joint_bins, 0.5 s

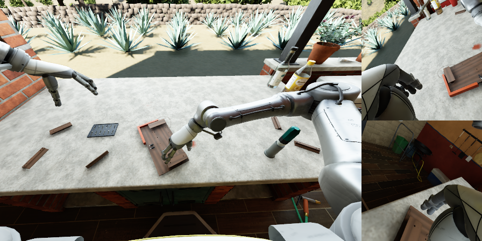R joints 74 53 -82 134 97 -39 -30, 399 -4 65, -4 13 -99, -42 90 14, 104, tips 9 -10 133, 26 112 135, 7 112 136, -11 44 72. L joints 45 96 -25 119 114 -65 -11, 539 379 284, 0 0 -100, -64 77 0, 104, tips 9 10 133, 25 -112 135, 6 -113 135, -11 -113 132. Torso joints 617. Base. Camera 135 -2 557, 69 -3 -72, -4 -100 0

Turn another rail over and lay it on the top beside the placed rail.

128 174 140 143 137 129 144 255 128 128 128 128 128 128 128 128 128 128 128 128 122 129 126 131 125 135 127 255 128 128 128 128 128 128 128 128 128 128 128 128 139 128 128 128
